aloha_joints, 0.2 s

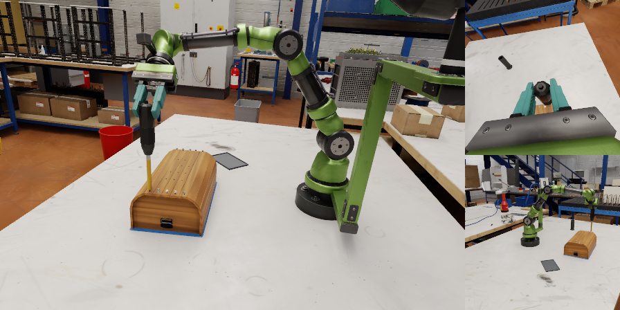R joints -13 29 -4 70 24 99 55, 461 258 319, -8 78 -62, 100 10 -1, 31. Camera 163 890 493, 14 -92 -37, -98 -18 7
[-0.228, 0.509, -0.074, 1.214, 0.421, 1.724, 0.966, 0.33]

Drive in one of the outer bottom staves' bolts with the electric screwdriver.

[-0.228, 0.516, -0.074, 1.215, 0.422, 1.721, 0.965, 0.00]
